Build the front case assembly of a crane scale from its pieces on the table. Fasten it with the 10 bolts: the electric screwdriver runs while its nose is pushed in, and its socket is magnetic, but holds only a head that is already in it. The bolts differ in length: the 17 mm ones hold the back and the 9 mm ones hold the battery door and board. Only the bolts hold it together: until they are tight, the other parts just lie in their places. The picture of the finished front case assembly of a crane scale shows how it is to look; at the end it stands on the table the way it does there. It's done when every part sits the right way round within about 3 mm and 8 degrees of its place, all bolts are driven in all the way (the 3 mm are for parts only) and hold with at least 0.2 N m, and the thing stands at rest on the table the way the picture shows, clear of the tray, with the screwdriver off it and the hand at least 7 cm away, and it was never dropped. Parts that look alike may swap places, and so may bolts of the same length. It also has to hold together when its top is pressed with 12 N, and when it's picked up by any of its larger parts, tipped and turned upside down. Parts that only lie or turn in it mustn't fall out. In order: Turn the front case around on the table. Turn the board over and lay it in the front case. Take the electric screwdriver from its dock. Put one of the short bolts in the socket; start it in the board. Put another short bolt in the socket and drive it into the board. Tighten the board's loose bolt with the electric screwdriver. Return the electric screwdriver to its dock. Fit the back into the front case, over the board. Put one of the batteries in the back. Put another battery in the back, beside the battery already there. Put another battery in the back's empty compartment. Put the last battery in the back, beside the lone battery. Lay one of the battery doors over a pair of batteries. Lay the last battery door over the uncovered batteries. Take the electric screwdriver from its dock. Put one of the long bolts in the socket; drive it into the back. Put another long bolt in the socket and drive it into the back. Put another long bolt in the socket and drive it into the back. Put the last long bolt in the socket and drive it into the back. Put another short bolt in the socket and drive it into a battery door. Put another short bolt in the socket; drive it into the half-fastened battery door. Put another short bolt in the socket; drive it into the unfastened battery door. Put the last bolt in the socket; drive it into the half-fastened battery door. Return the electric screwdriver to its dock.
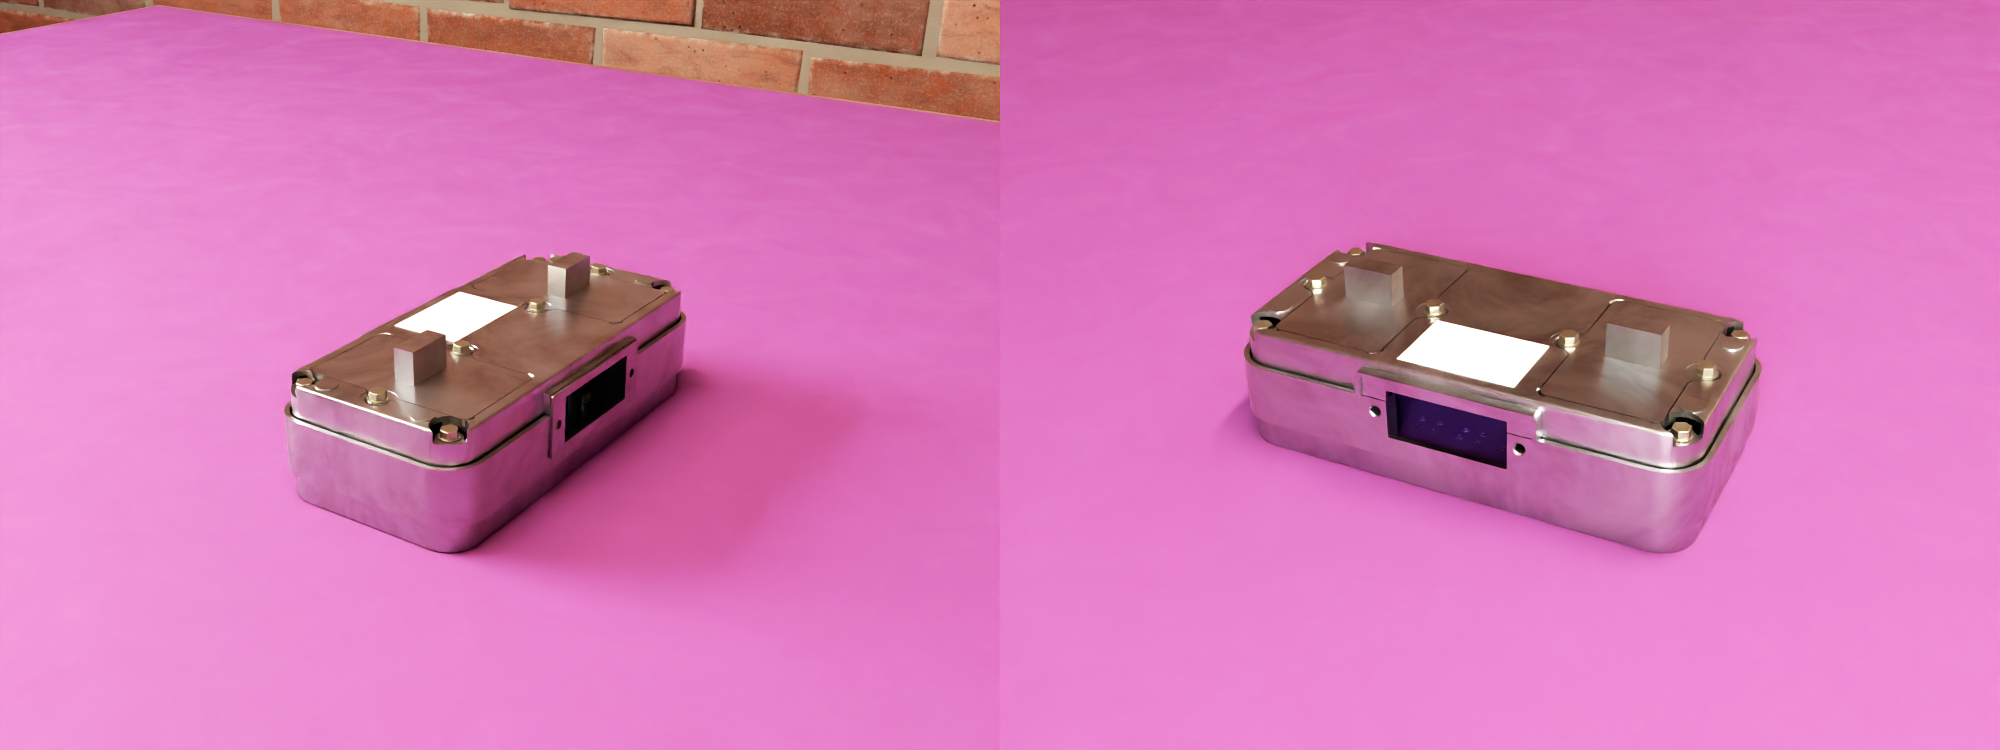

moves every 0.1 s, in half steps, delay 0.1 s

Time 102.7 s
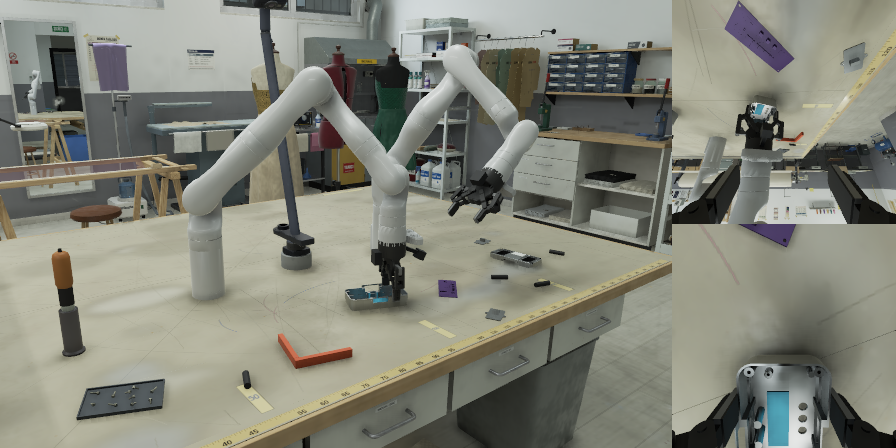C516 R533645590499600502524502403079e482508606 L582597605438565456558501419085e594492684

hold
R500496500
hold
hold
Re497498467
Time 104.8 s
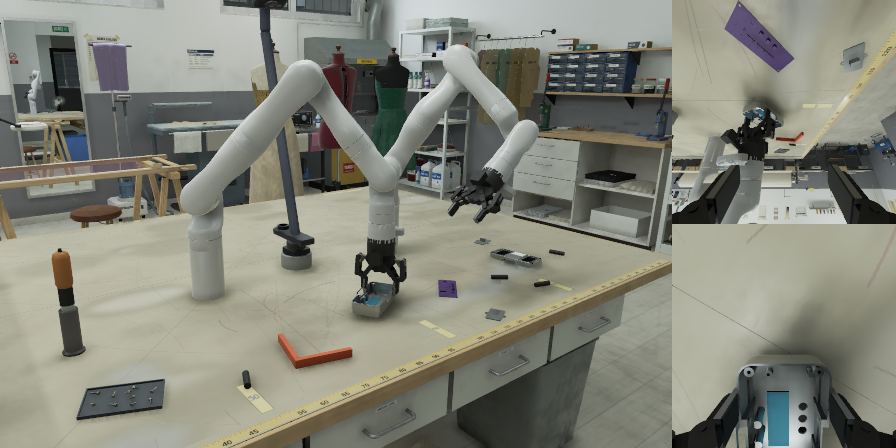C516 R526645591498600500596502471079e476504588 L582597605438565456558501419085e594492684

R483498502500438500500e489494486
R484498505500438500500
R482500504499438502500
R480500503499438502500
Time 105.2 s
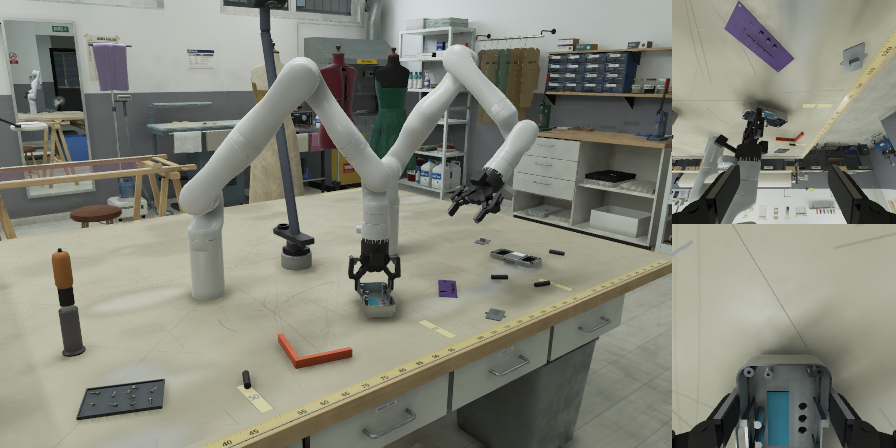C516 R522645593498600499598502518079e474503584 L582597605438565456558501419085e594492684

R480500503500438500500
R482500504500440500500
R484500505500444500500
R487500504500450500500
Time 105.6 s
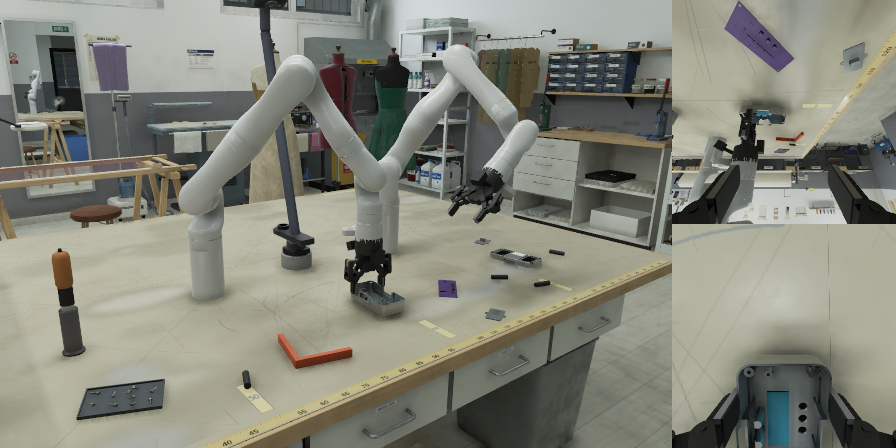C516 R519645594499600498580502560079e472503579 L582597605438565456558501419085e594492684

R488500501500462500500
R493498501498474499500
hold
hold
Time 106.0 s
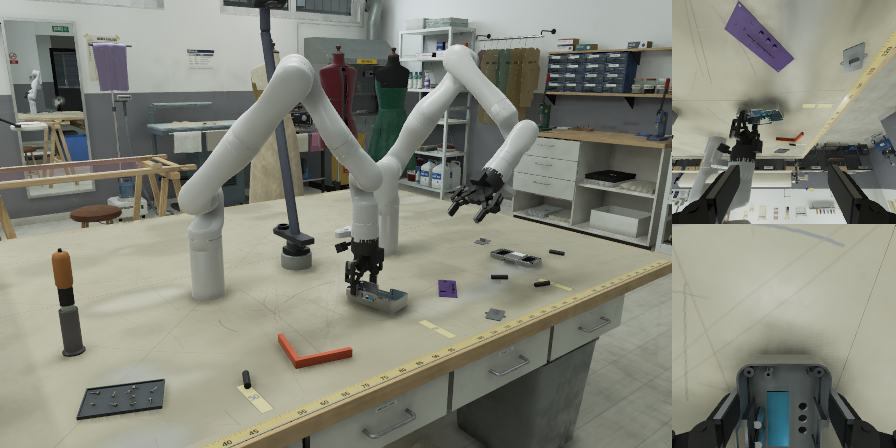C516 R517645595500600498561502579079e471503577 L582597605438565456558501419085e594492684

R500500500500500500500
hold
hold
R500498500
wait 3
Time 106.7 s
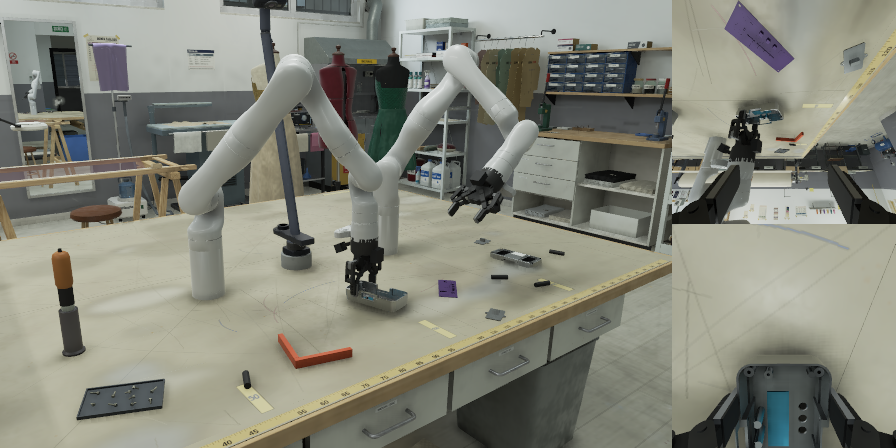C516 R517645595499600498561502579079e471503577 L582597605438565456558501419085e594492684

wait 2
R500500500
R498504499500498500500
R498506499
R498506499
hold
R500504500
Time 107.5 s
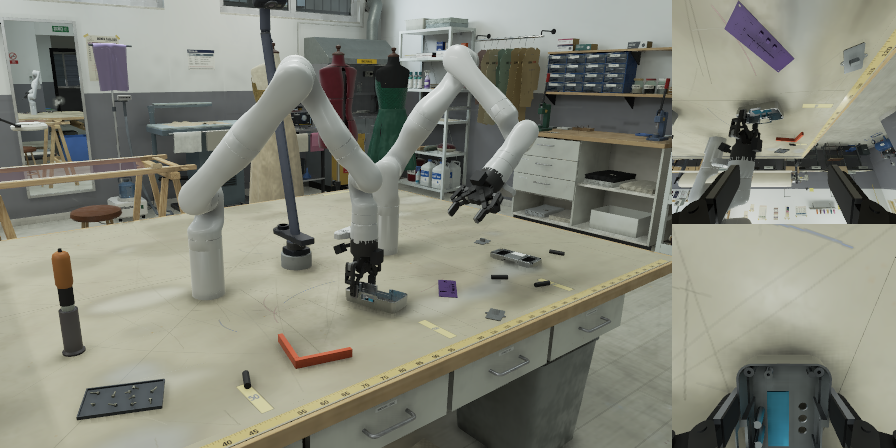C516 R516646595499600498561502579079e472504576 L582597605438565456558501419085e594492684

hold
R500502500
hold
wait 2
Re500506487
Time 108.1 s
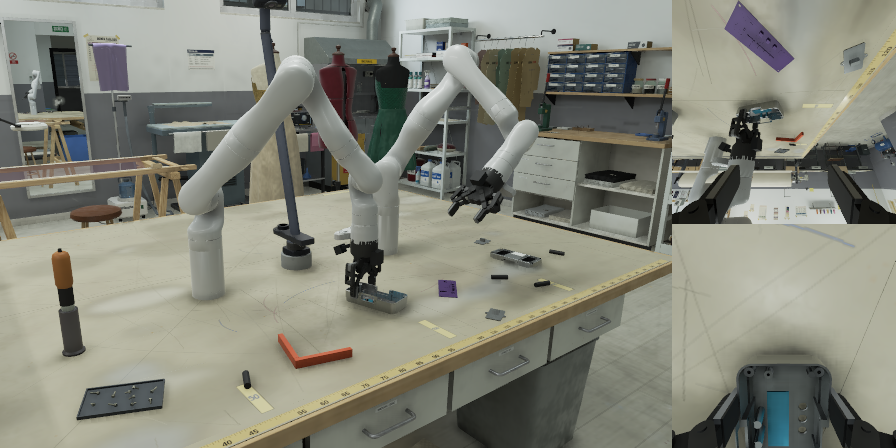C516 R517646595499600498561502579079e472504576 L582597605438565456558501419085e594492684

hold
hold
hold
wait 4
R500502500500500500514
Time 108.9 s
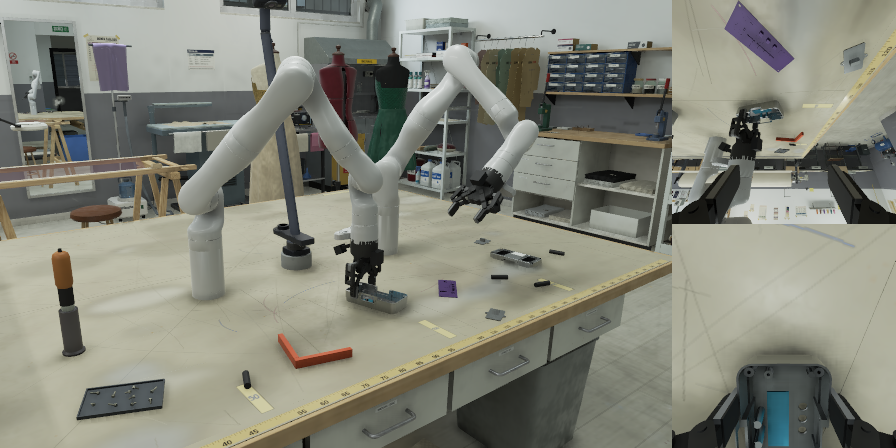C516 R517646595499600498561502579079e472505575 L582597605438565456558501419085e594492684

hold
hold
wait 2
R500500500
hold
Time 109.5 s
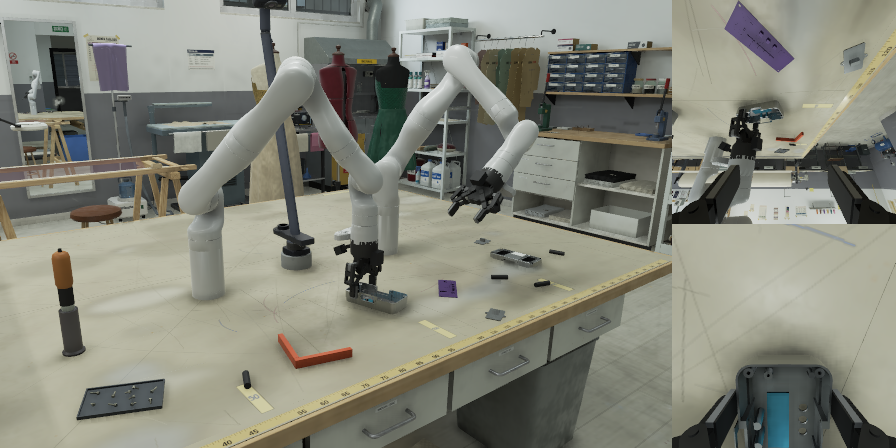C516 R517647595499600498561502579086e472505575 L582597605438565456558501419085e594492684

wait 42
R500492500 L500504500502500496500
R500478500 L499510502508496488500
R498458495502504501500 L495516504519492476500
R494440486505512507500 L497524505527488465500
R490438477511520513500 L497526505531486462500e397460474
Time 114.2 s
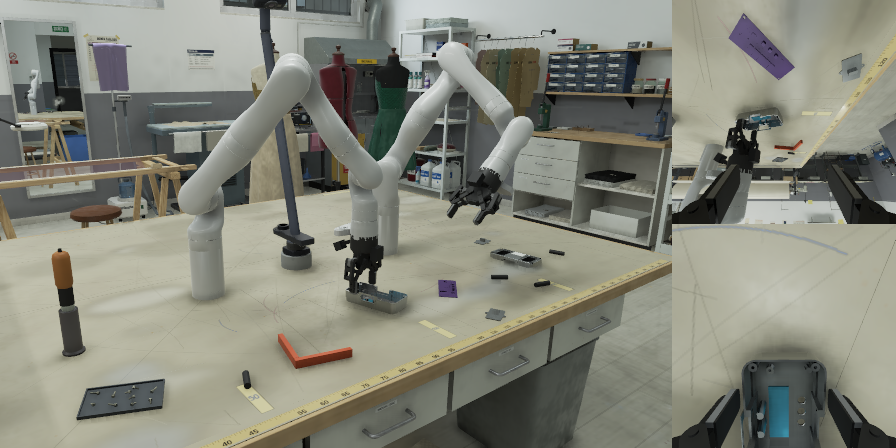C516 R516640594498600499562502578086e467501573 L582599606448576461561501421085e583486682

R486454475518526518500 L498524508529486466500e400468466
R482472470523530521500 L498522508528488467500e412478470
R483476471523530521500 L498524508527488469500e425486470
R484478469522528518500 L495526506525486473500e435492469
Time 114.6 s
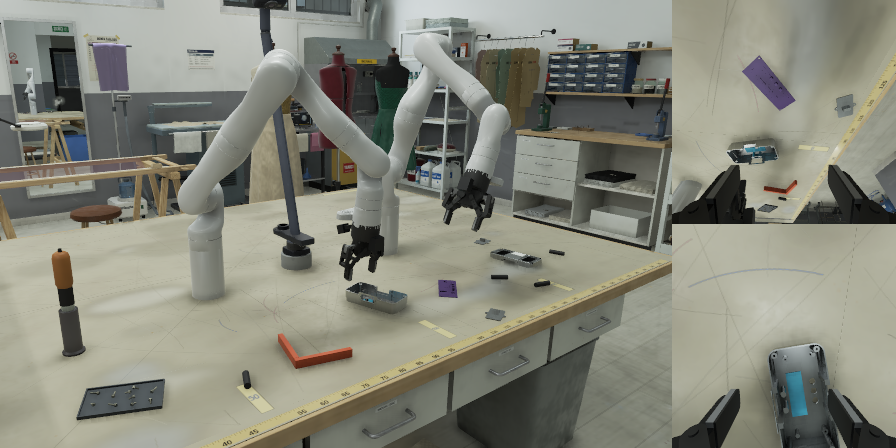C516 R513631588487598513576502565086e462503562 L582605607472593475569502427085e565481675

R484480474523526516500 L494530508524482476500e445498467
R483482471524528515500 L494530508523482478460e448502462
R484480469525530513500 L493540510523478478460e449508451
R483476464527534514500 L487554511524472481460e447514437
